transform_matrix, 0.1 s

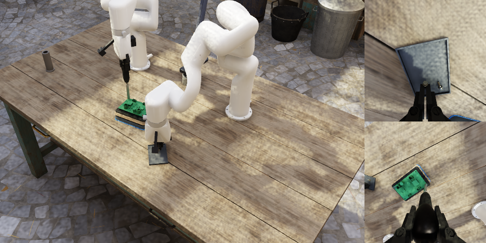R 369 -88 1013, 1 1 -100, -42 -91 -1, 34. L 486 209 798, -12 -9 -99, 57 -82 0, 3. Camera 1283 988 1878, -59 -48 -65, -63 77 0
right matrix: 0.909 -0.416 0.010 0.369 -0.416 -0.909 0.007 -0.088 0.007 -0.011 -1.000 1.013; gripper: 0.034
left matrix: 0.809 0.575 -0.124 0.486 0.568 -0.818 -0.089 0.209 -0.152 0.001 -0.988 0.798; gripper: 0.003

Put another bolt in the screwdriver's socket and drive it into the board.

right matrix: 0.909 -0.417 0.009 0.369 -0.417 -0.909 0.006 -0.082 0.006 -0.009 -1.000 1.038; gripper: 0.010
left matrix: 0.828 0.546 -0.124 0.485 0.536 -0.837 -0.109 0.208 -0.163 0.024 -0.986 0.819; gripper: 0.000
